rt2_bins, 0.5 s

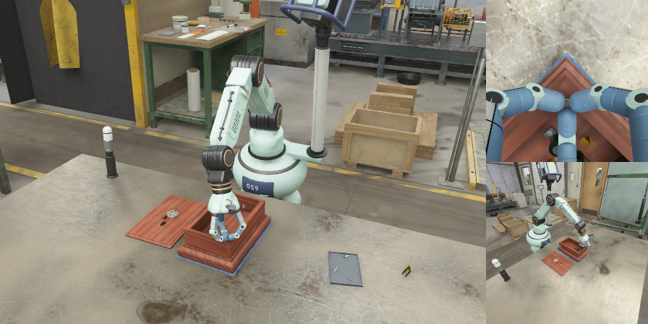R 589 115 99, 24 23 -94, 24 -96 -17, 7, tips 0 -11 133, 10 6 132, -10 6 133. Base. Camera 1561 565 907, -82 -34 -45, -39 92 2

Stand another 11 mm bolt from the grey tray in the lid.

0 128 127 127 128 128 128 242 128 128 128 128 128 128 128 128 128 128 128 128
